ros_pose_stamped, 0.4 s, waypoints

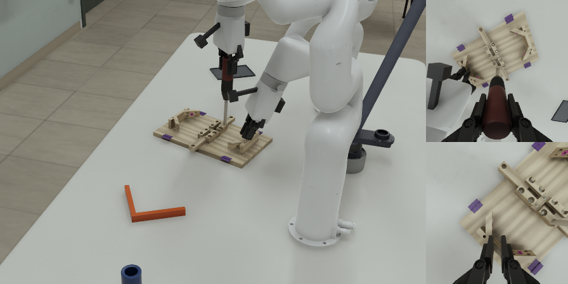R 285 17 74, 34 17 -93, 45 -89 0, 12. L 372 -61 233, 0 0 -100, 69 -72 0, 34. Camera 65 1464 896, 19 -84 -51, -97 -24 4
right_pose: {position: {x: 0.2847, y: 0.0174, z: 0.0739}, orientation: {x: -0.955, y: -0.227, z: -0.188, w: 0.046}}
right_gripper: {position: 0.0119}
left_pose: {position: {x: 0.3716, y: -0.0610, z: 0.2329}, orientation: {x: -0.928, y: -0.374, z: 0.001, w: 0.001}}
left_gripper: {position: 0.0338}

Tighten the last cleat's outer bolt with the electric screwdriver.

right_pose: {position: {x: 0.2845, y: 0.0141, z: 0.0681}, orientation: {x: -0.955, y: -0.225, z: -0.189, w: 0.042}}
right_gripper: {position: 0.0110}
left_pose: {position: {x: 0.3703, y: -0.0595, z: 0.2273}, orientation: {x: -0.928, y: -0.373, z: 0.004, w: 0.005}}
left_gripper: {position: 0.0000}
